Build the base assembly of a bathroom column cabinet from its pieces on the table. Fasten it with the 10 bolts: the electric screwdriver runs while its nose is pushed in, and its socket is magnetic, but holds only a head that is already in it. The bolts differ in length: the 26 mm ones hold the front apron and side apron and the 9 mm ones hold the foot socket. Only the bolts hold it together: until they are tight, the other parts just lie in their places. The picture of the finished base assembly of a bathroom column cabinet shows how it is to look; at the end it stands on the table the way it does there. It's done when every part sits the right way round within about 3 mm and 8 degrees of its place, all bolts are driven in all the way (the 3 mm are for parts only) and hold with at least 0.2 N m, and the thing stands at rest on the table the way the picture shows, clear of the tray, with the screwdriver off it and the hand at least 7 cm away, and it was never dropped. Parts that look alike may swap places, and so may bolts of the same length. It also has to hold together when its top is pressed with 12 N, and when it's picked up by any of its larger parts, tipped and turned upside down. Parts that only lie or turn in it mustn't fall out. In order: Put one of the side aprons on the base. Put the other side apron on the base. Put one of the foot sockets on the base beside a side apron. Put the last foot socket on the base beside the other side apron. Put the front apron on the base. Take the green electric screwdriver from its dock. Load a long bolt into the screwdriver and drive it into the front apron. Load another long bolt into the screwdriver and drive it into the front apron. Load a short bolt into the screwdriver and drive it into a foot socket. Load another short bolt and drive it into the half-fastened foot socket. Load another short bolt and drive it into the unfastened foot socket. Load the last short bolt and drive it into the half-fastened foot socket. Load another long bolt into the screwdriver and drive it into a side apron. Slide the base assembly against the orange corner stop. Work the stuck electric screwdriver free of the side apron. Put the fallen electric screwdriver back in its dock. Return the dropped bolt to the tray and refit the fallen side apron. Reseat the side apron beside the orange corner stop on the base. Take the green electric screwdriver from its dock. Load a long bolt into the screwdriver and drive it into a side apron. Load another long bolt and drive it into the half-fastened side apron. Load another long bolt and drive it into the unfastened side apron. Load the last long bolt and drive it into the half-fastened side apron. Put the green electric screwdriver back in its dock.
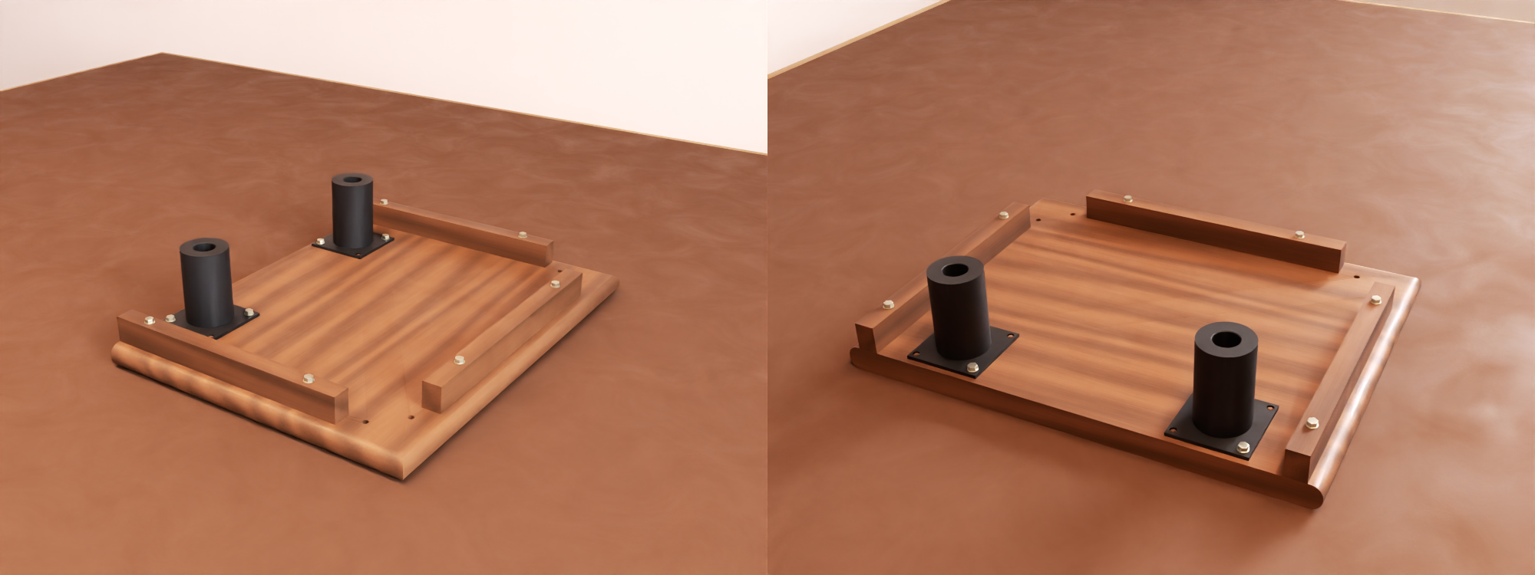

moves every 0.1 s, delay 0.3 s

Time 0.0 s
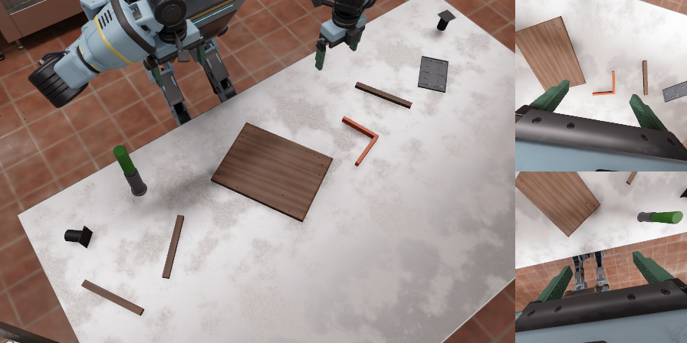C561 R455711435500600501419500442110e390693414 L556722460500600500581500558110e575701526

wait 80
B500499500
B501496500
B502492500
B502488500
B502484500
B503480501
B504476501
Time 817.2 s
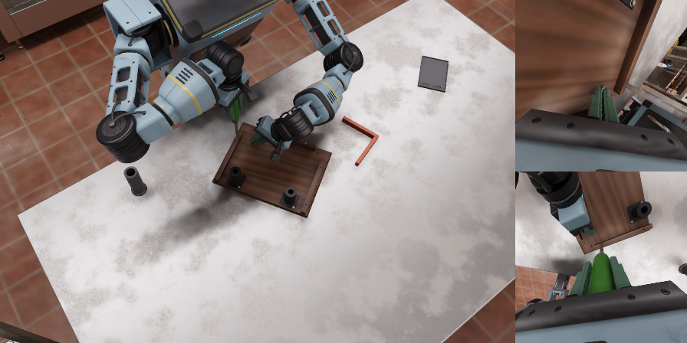C561 R487756439507600500449504414033e424715390 L500794440443578526427438529002e570759491

L500504499
L500507499
L500510500
L500512500
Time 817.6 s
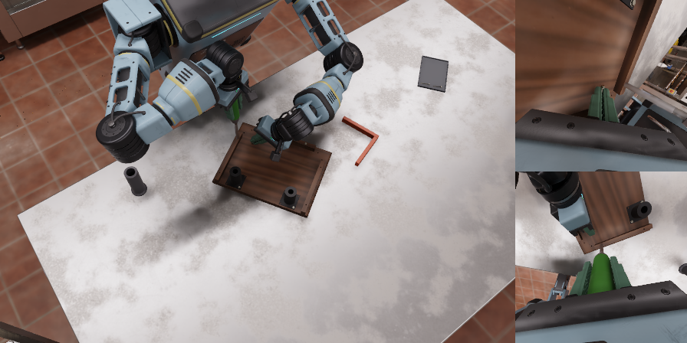C561 R487756439507600500449504414033e424715390 L500794440443578526427438528002e570759491

L500515500
L500516500
R501499500 L500518500
hold
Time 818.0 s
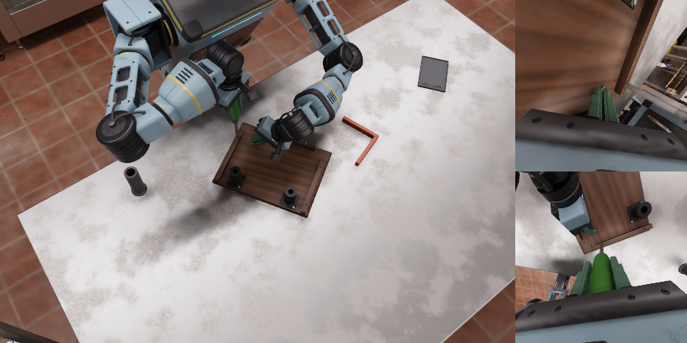C561 R487756439507600500449504414033e424715390 L500795440443577526428437529002e570760491

L500519500
hold
hold
hold
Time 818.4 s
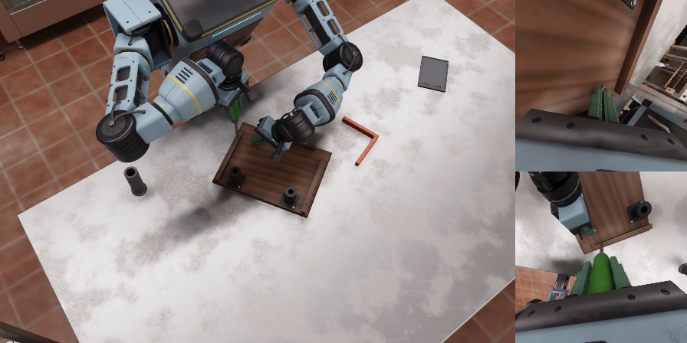C561 R487756439507600500449504414033e424715390 L500795440442577527429436529002e570760491

hold
L500520500
hold
L500519500
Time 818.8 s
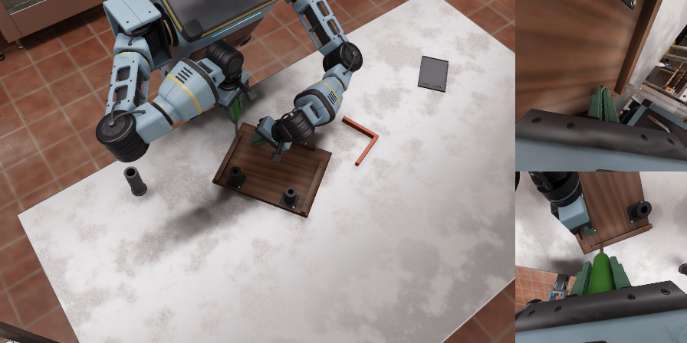C561 R487756439508600500449504414033e424715390 L500795440442577527429436529002e570760491

hold
hold
hold
hold
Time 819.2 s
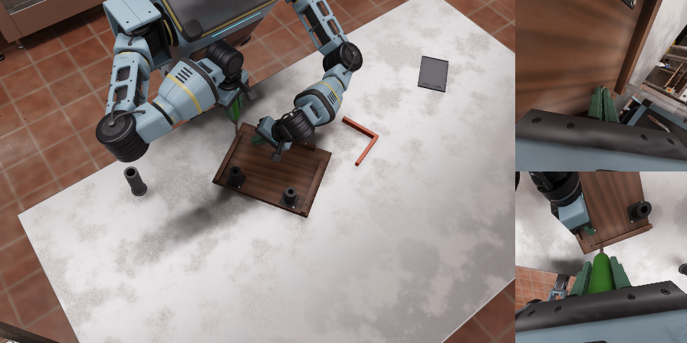C561 R487756439508600500449504414033e424715390 L500795440442577527429436529002e570760491

hold
hold
R501498499
R501496499
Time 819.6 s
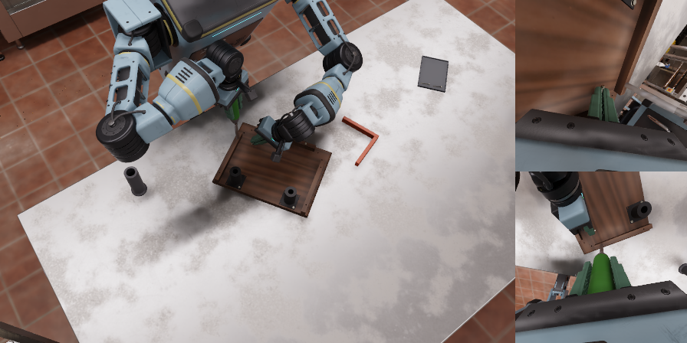C561 R487756439508600500449504414033e424715390 L500795440442577527429436529002e570760491

R501494500
R502493499
R502491500
R501490500
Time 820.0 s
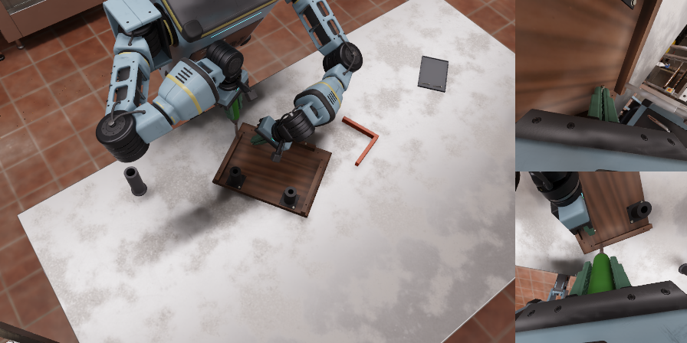C561 R487756439508600500449504414033e424715390 L500795440442577527429436529002e570760491

hold
hold
hold
hold
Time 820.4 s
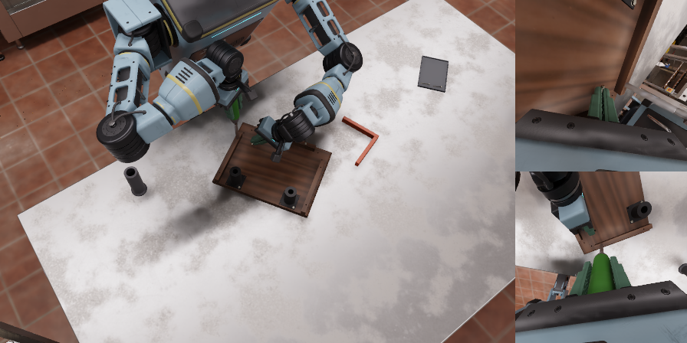C561 R487756439507600500449504414033e425715390 L500795440442577527429436529002e570760491

L500519500
hold
hold
hold
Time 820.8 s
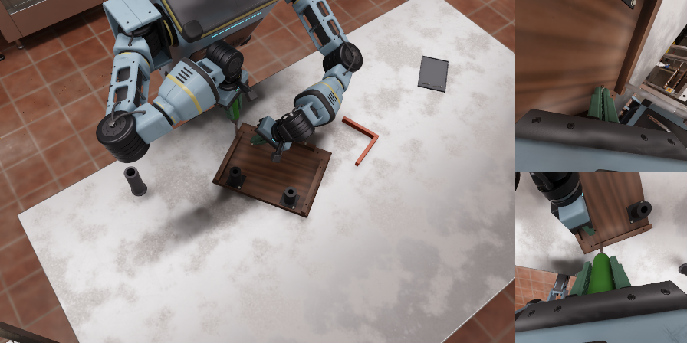C561 R487756439507600500449503414033e425715390 L500795439442577527429436529002e570760491

hold
hold
R502490500
hold
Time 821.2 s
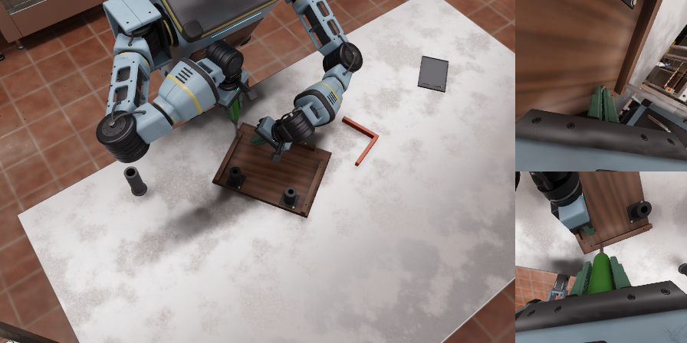C561 R487756439507600500449503414033e425715390 L500795439442577527429436529002e570760491

hold
hold
hold
hold
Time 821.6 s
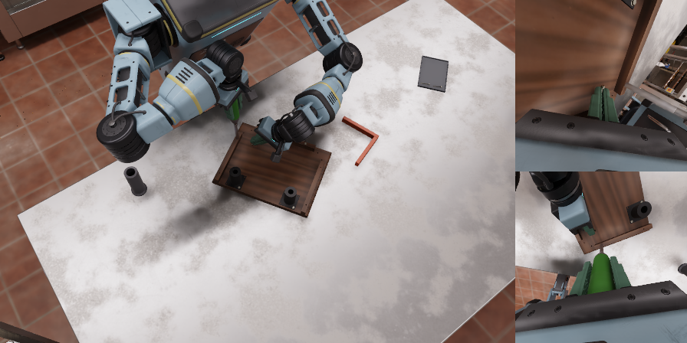C561 R487756439507600499449503414033e425715390 L500795439442577527429436529002e570760491

R502489500
hold
R501488500
hold
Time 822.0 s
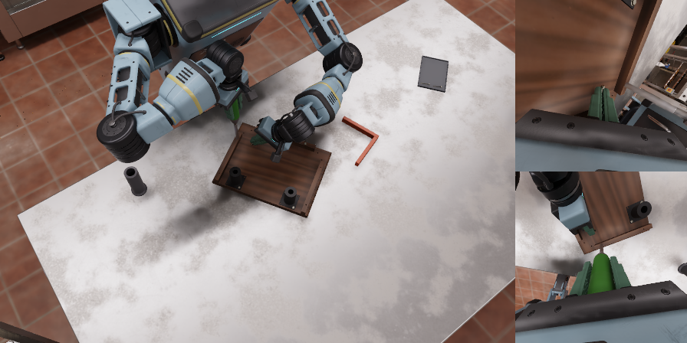C561 R487756439507600499449503414033e425715390 L500795439442577527429436529002e570760491

R501487500
hold
hold
hold
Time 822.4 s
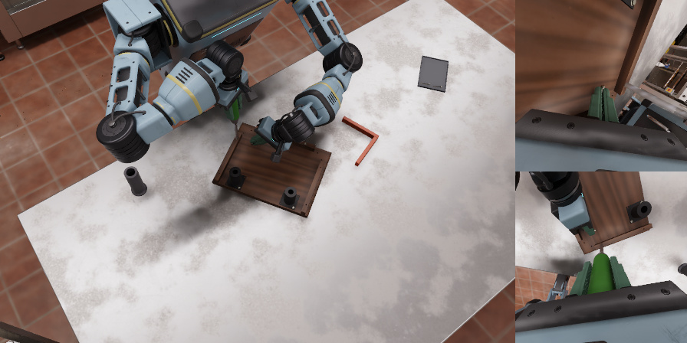C561 R487756439507600499449503414033e425715390 L500795439442577527429436529002e570760491

hold
hold
hold
hold
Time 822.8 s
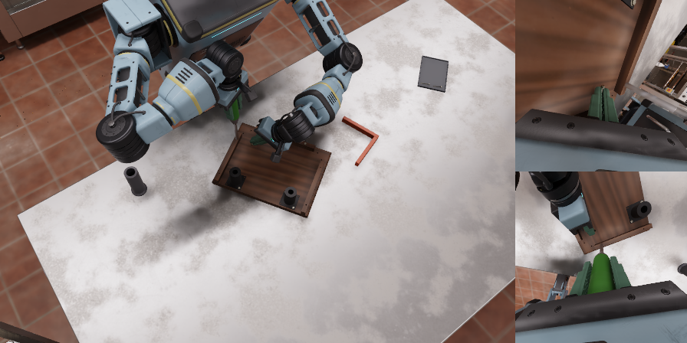C561 R486756439507600499449503414033e424715390 L499795439442577527429436528002e570760491

hold
hold
hold
hold
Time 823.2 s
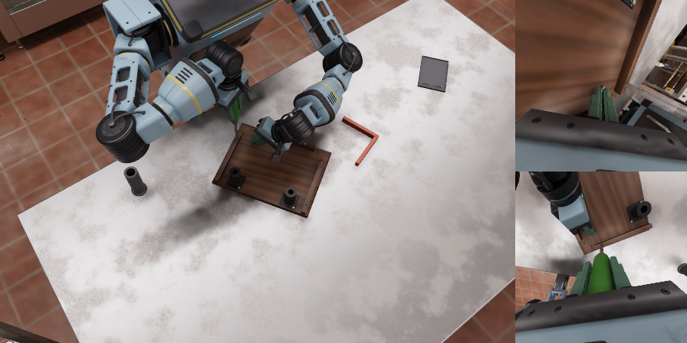C561 R486756439507600499449503414033e424715390 L499795439441577526429436529002e570760491

hold
hold
hold
hold
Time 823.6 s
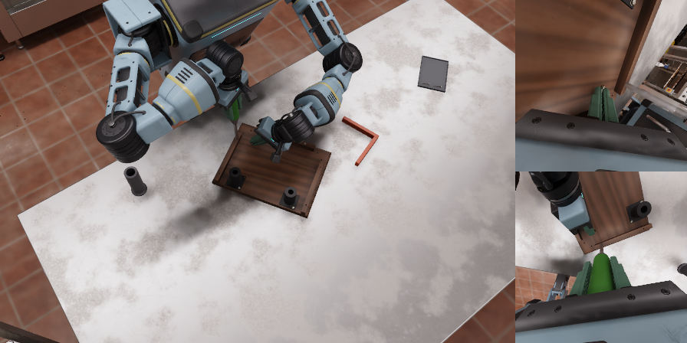C561 R486756439507600499449503414033e425715390 L499795439441577526429436529002e570760491

hold
hold
hold
R502486501
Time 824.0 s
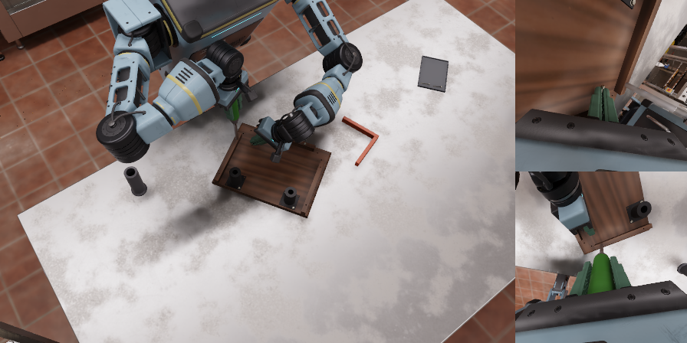C561 R486756439507600499449503414033e425715390 L499795439441577526429436529002e570760491

R502485501
R502485501
R502485501
R501485502
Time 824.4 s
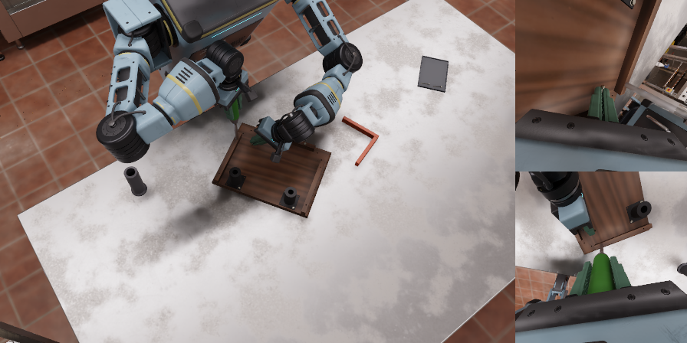C561 R487756439507600499449503414033e425715390 L499795439441577526429436529002e570760491

R501485502
L501520501
L501519501
hold
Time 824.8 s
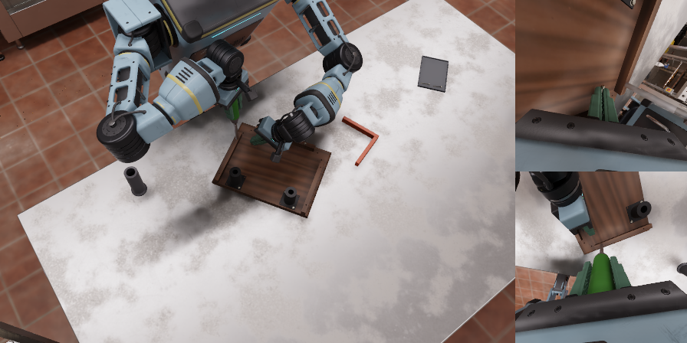C561 R487756439507600499449503414033e425715390 L499794439441576527429436529002e570760491

hold
hold
hold
hold
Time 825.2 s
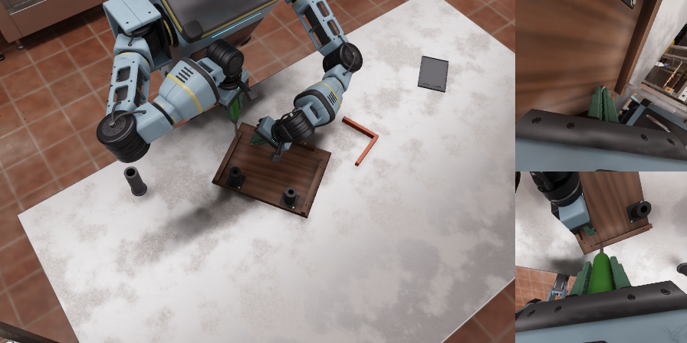C561 R487756439507600499449503414033e425715390 L499794439441577527429436529002e570760491

hold
hold
hold
hold
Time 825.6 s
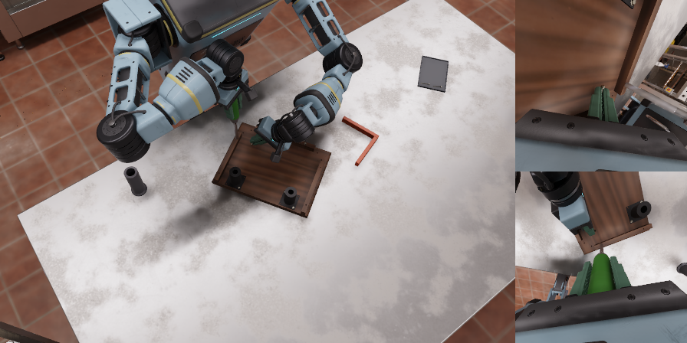C561 R487756439507600499449503414033e425715390 L499794439441577527429436529002e570760491

L502519501
hold
hold
hold
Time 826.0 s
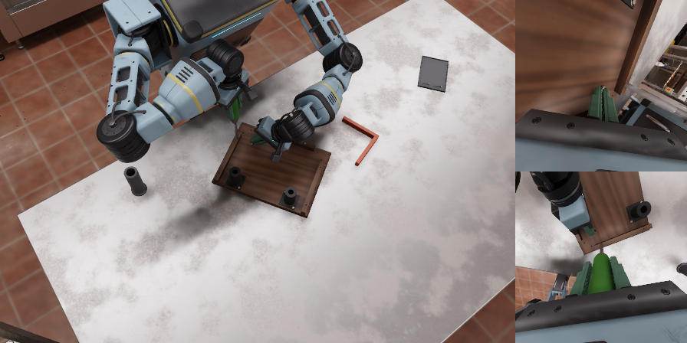C561 R487756439507600499449503414033e425715390 L499794439441577527429436529002e570760491

hold
hold
hold
hold
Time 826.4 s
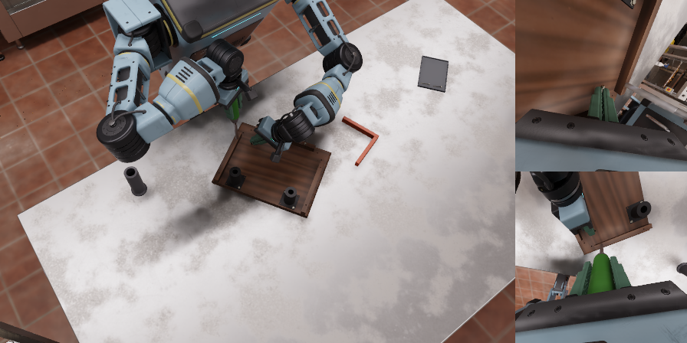C561 R487755439507600499449503414033e425715390 L499794439441577527429436529002e570760491

hold
hold
hold
hold
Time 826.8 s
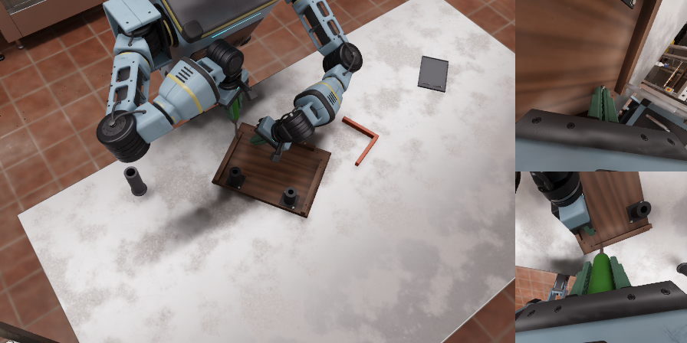C561 R487756439507600499449503414033e425715390 L499794439441577527429436529002e570760491

hold
hold
hold
hold
